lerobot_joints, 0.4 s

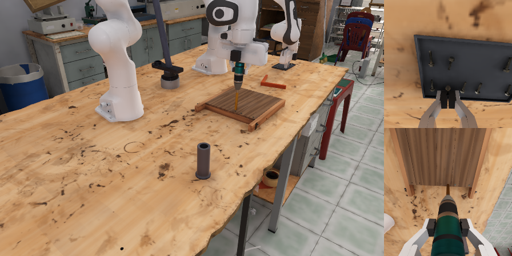R joints 16 -3 16 142 1 41 -59, 457 -117 211, 0 -1 -100, 100 0 0, 35. L joints -25 25 -11 145 26 12 -60, 392 651 20, 0 0 -100, 0 100 0, 2. Camera 935 -1072 560, -51 70 -50, 80 59 0
{"right_j1.pos": 15.9, "right_j2.pos": -3.3, "right_j3.pos": 15.8, "right_j4.pos": 142.2, "right_j5.pos": 0.8, "right_j6.pos": 41.4, "right_j7.pos": -58.9, "right_grip.pos": 44, "left_j1.pos": -25.1, "left_j2.pos": 24.9, "left_j3.pos": -11.4, "left_j4.pos": 144.6, "left_j5.pos": 25.6, "left_j6.pos": 11.7, "left_j7.pos": -60.4, "left_grip.pos": 2}

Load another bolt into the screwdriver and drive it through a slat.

{"right_j1.pos": 15.8, "right_j2.pos": -2.2, "right_j3.pos": 15.8, "right_j4.pos": 142.3, "right_j5.pos": 0.5, "right_j6.pos": 40.1, "right_j7.pos": -58.7, "right_grip.pos": 0, "left_j1.pos": -13.2, "left_j2.pos": 14.6, "left_j3.pos": -21.7, "left_j4.pos": 148.9, "left_j5.pos": 15.9, "left_j6.pos": 20.0, "left_j7.pos": -46.3, "left_grip.pos": 4}
